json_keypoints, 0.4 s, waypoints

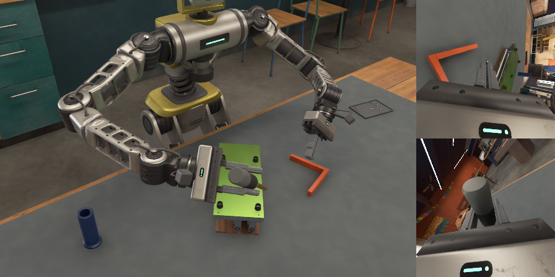R 618 -296 279, 72 69 -5, 48 -56 -68, 33. L 493 69 94, 36 -74 -57, -26 -67 70, 2. Base. Camera 998 -710 785, -64 50 -59, 61 79 1
{"right": {"points": [530.9, -378.7, 284.6, 604.9, -281.4, 296.7, 630.6, -310.9, 260.9]}, "left": {"points": [449.1, 157.5, 162.1, 489.7, 61.8, 101.1, 495.4, 76.3, 86.0]}, "base": [0.0, 0.0, 0.000]}

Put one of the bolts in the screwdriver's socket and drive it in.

{"right": {"points": [530.6, -378.8, 285.2, 607.0, -284.2, 294.0, 627.9, -308.1, 264.9]}, "left": {"points": [466.5, 67.9, 154.2, 507.1, -35.6, 107.8, 520.8, -24.2, 98.6]}, "base": [-0.1, 0.0, 0.000]}
